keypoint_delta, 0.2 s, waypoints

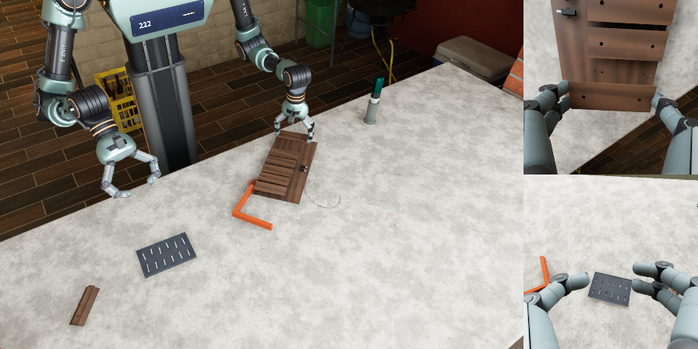R -289 700 653, 48 71 -52, -74 0 -68, 47, tips 0 -33 130, 12 32 131, -12 32 131. L 111 901 1109, 1 100 0, -96 1 29, 98, tips 0 59 146, 12 -56 147, -12 -56 147. Base. Camera 964, 0 70 71, 100 0 0

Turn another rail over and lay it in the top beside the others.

R500500500i500500500m500501500 L484500488515499496486500505t500488501i500509501m500509501 B500500500
